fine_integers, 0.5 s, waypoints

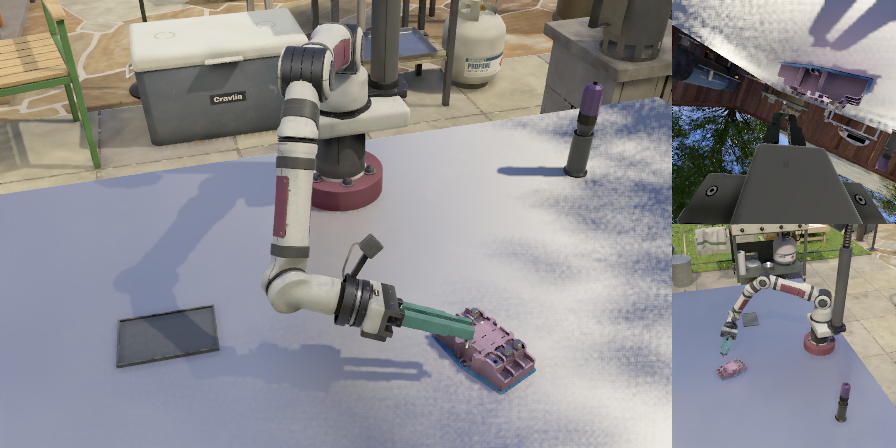R 507 32 88, 32 91 -26, -93 25 -28, 10. Camera 1089 -298 744, -78 21 -59, 27 96 -1
50670,3163,8804,-13010,13584,6485,1032

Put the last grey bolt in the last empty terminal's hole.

52256,6723,7119,-9696,14815,8542,643
